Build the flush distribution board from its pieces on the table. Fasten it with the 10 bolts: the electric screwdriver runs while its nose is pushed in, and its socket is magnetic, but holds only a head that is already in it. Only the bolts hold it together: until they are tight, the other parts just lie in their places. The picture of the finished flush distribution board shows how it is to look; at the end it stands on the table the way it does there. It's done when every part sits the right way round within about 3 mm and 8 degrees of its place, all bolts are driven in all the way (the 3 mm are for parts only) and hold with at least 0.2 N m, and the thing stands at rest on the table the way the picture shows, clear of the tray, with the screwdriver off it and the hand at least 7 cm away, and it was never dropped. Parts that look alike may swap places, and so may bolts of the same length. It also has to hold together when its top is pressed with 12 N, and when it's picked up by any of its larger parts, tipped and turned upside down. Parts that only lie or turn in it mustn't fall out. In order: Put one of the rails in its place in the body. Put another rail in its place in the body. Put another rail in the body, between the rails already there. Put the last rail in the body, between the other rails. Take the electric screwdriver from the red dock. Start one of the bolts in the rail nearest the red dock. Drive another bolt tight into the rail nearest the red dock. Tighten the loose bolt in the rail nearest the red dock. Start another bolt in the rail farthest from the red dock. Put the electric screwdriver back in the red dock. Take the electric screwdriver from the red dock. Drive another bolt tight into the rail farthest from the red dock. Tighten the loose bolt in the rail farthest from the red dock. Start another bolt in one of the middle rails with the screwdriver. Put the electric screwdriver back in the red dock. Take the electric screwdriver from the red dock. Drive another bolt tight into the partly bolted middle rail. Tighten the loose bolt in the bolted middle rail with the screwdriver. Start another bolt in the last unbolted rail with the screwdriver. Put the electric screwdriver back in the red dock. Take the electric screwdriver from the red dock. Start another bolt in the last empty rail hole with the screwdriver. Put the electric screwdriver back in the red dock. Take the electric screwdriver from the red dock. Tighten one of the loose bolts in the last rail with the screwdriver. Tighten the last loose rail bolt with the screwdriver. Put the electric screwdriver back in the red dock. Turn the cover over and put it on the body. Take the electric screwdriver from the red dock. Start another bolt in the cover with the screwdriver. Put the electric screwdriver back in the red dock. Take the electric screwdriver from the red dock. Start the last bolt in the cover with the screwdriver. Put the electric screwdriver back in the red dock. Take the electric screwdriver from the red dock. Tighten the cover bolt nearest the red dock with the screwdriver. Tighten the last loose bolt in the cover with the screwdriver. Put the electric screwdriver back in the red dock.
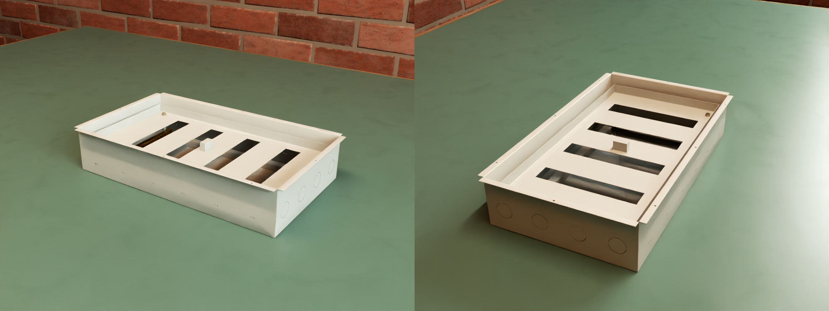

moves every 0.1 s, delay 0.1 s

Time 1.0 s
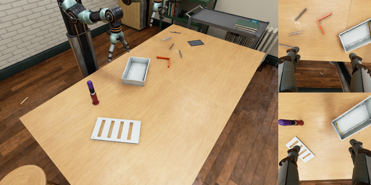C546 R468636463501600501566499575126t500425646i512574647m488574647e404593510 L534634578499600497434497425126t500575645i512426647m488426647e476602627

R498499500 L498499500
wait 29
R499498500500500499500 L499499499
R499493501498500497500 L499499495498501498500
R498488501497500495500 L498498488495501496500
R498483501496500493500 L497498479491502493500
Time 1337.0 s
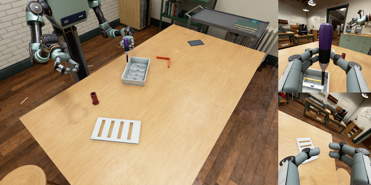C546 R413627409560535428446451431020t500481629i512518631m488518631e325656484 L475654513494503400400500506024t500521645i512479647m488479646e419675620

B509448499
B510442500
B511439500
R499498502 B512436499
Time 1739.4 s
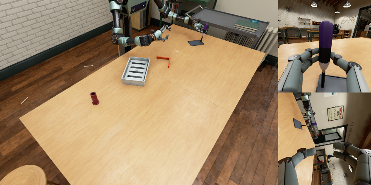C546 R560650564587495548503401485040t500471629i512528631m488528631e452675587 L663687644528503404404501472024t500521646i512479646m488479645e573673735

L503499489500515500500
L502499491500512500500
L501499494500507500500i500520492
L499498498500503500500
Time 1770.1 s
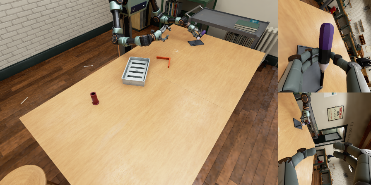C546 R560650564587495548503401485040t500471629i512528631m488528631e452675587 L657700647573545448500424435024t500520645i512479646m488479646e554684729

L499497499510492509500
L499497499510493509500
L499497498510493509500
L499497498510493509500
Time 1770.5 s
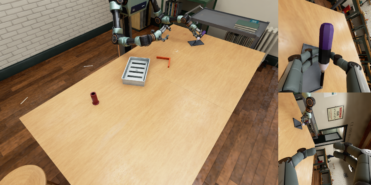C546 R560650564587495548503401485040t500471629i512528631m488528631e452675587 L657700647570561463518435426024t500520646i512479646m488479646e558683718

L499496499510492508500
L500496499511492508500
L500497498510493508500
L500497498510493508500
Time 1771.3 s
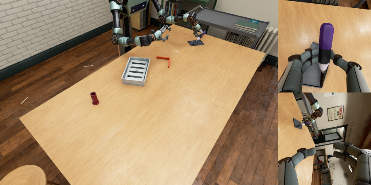C546 R560650564587495548503401485040t500471629i512528631m488528631e452675587 L657700646555583500547469418024t500520646i512480646m488479646e566672694

L500497498510493508500
L500497498510493508500
L500498499509493508500
L500498499508494507500
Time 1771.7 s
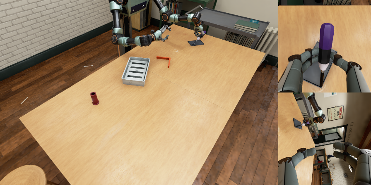C546 R560650564587495548503401485040t500471629i512528631m488528631e451675587 L658700645543588520559489420024t500521646i512480646m488479646e573662684

L499498499507495506500
hold
hold
hold
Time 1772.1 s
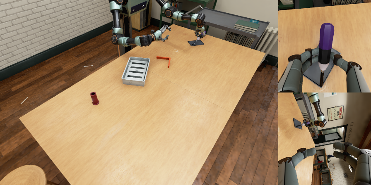C546 R560650564587495548503401485040t500471629i512528631m488528631e451675587 L658700645534589532565502424024t500521646i512480646m488479646e578651678

hold
hold
hold
hold
hold
hold
hold
hold
hold
Lm500519492
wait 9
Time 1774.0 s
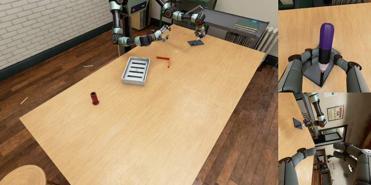C546 R560650564587495548503401485040t500471629i512528631m488528631e451675587 L658700645534589531565502424024t500521646i512480646m488479646e578652678

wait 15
L499498501
L499497502
L501496504
L503495507
L506493511500499500500m500518493
L507493514
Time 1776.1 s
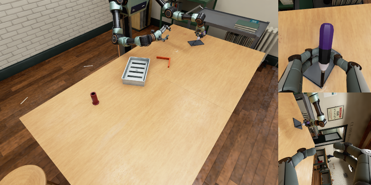C546 R560650564587495548503401485040t500471629i512528631m488528631e451675587 L659700646534589531565502424024t500521646i512480646m488479645e578652679

L507492513500499499500
L504494510
L502496506
hold
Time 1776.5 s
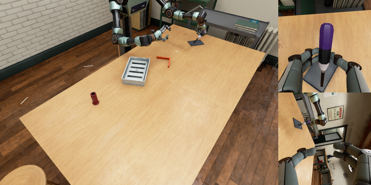C546 R560650564587495548503401485040t500471629i512528631m488528631e451675587 L662698651534589532566502425024t500521646i512480646m488479646e580652682

hold
hold
hold
hold
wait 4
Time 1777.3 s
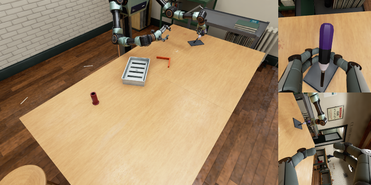C546 R560650564587495548503401485040t500471629i512528631m488528631e451675587 L662698652534589532566502425024t500521646i512480646m488479646e580652682

hold
hold
hold
hold
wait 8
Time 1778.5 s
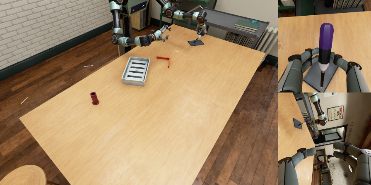C546 R560650564587495548503401485040t500471629i512528631m488528631e451675587 L662698652534589532566502425024t500521646i512480646m488479646e580652682

hold
hold
hold
hold
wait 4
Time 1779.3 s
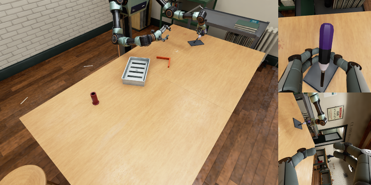C546 R560650564587495548503401485040t500471629i512528631m488528631e451675587 L662698652534589532566502425024t500521646i512480646m488479646e580652682

hold
hold
hold
hold
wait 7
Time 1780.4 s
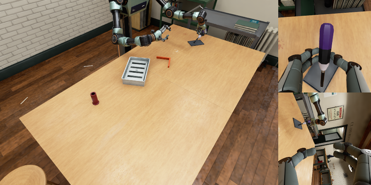C546 R560650564587495548503401485040t500471629i512528631m488528631e451675587 L662698652534589532566502425024t500521646i512480646m488479646e580652682

hold
hold
hold
hold
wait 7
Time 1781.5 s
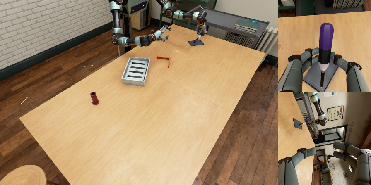C546 R560650564587495548503401485040t500471629i512528631m488528631e451675587 L662698652534589532566502425024t500521646i512480646m488479646e580652682

hold
hold
hold
Lm500517494
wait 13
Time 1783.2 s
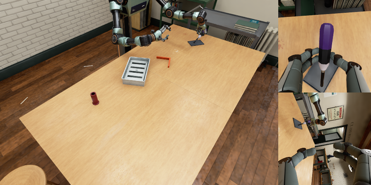C546 R560650564587495548503401485040t500471629i512528631m488528631e451675587 L662698652534589532566502425024t500521646i512480646m488479646e580652682

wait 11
Lt500477490
hold
hold
hold
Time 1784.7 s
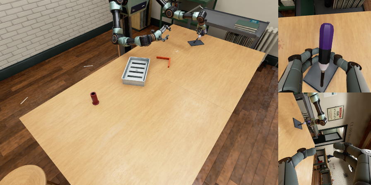C546 R560650564587495548503401485040t500471629i512528631m488528631e451675587 L662698652534589532566502425024t500521646i512480646m488479646e580652682

hold
hold
hold
hold
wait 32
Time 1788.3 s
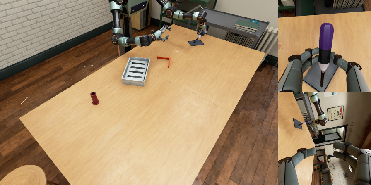C546 R560650564587495548503401485040t500471629i512528631m488528631e451675587 L662698652534589532566502425024t500521646i512480646m488479646e580652682

hold
hold
hold
hold
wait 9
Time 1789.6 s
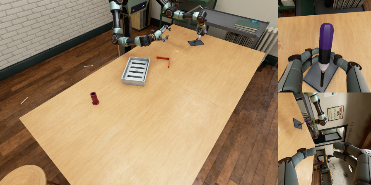C546 R560650564587495548503401485040t500471629i512528631m488528631e451675587 L662698652534589532566502425024t500521646i512480646m488479646e580652682

hold
hold
hold
hold
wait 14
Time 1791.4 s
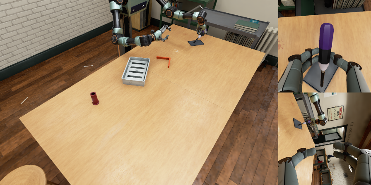C546 R560650564587495548503401485040t500471629i512528631m488528631e451675587 L662698652534589532566502425024t500521646i512480646m488479646e580652682

hold
hold
hold
hold
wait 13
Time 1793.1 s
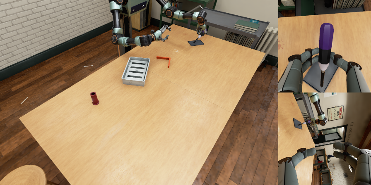C546 R560650564587495548503401485040t500471629i512528631m488528631e451675587 L662698652534589532566502425024t500521646i512480646m488479646e580652682

hold
hold
hold
hold
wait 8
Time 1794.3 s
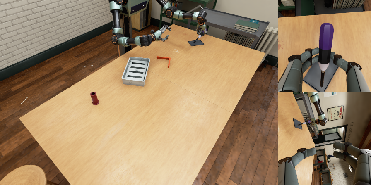C546 R560650564587495548503401485040t500471629i512528631m488528631e451675587 L662698652534589532566502425024t500521646i512480646m488479646e580652682

hold
hold
hold
hold
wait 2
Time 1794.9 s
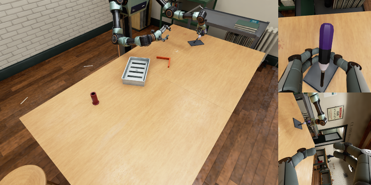C546 R560650564587495548503401485040t500471629i512528631m488528631e451675587 L662698652534589532566502425024t500521646i512480646m488479646e580652682

hold
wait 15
L499495501
L499490501
L500481500
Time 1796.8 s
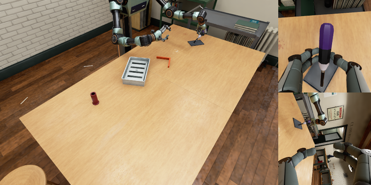C546 R560650564587495548503401485040t500471629i512528631m488528631e451675587 L662697652534589532566502425024t500521646i512480646m488479646e580652682

L499471500
L498465501
L499462501
L499466501
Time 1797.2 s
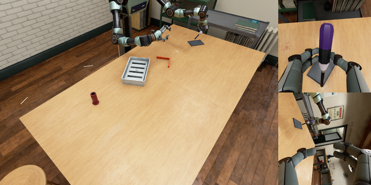C546 R560650564587495548503401485040t500471629i512528631m488528631e451675587 L662685652534589532566501425024t500521646i512480646m488479646e582650681

L499476502
L498486502
hold
hold
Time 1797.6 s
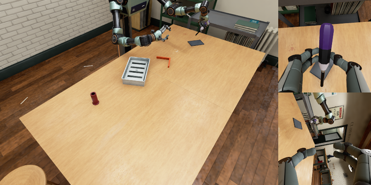C546 R560650564587495548503401485040t500471629i512528631m488528631e451675587 L662676652534589532566501425024t500521646i512480646m488479646e583647680

hold
hold
hold
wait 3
B500498500
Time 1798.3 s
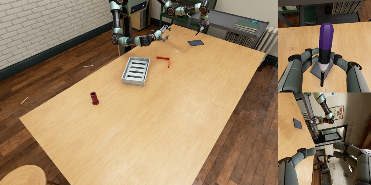C546 R560650564587495548503401485040t500471629i512528631m488528631e451675587 L662676652534589532566502425024t500521646i512480646m488479646e583647680

B499494500
B497489500
B496483500
B495476500
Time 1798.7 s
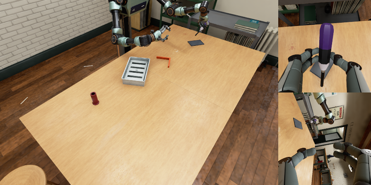C546 R559650563587495548503401485040t500471629i512528631m488528631e449675585 L661676651534589532566502425024t500521646i512480646m488479646e581647679

B494470500
B492466500
B491461500
B490456501
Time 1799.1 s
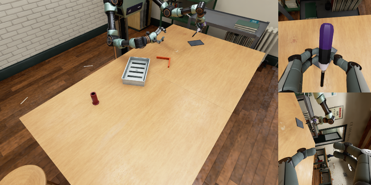C546 R549650555587495548503401485040t500471629i512528631m488528631e439675578 L650676643534589532566502425024t500521646i512480646m488479646e571647671

B490451501
B489447500
B488444500
B487440500
